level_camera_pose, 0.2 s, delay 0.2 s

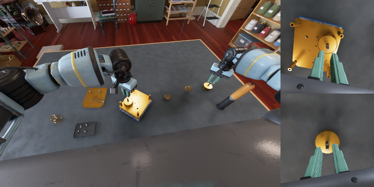R 491 516 463, 0 100 0, -82 0 58, 21. L -73 444 310, 1 100 0, -84 1 53, 14. Camera 593, 0 82 57, 100 0 0
R623629366500600500418500558021 L482611327501600500416501553014

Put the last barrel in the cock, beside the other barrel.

R623632366500600500418500558024
